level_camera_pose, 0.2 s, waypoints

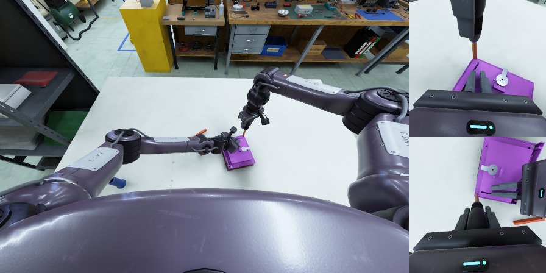R 221 601 418, 3 100 3, -88 4 -47, 35. L 184 687 368, 63 63 45, 57 1 -82, 10. Base. Head 0 60. Camera 756, 0 87 50, 100 0 0
R555650354503600503412504453035 L546672342563563545557501418010 B500500500 E500500

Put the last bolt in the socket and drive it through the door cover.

R557652354499600502411500454000 L545674342562565544557501418010 B500500501
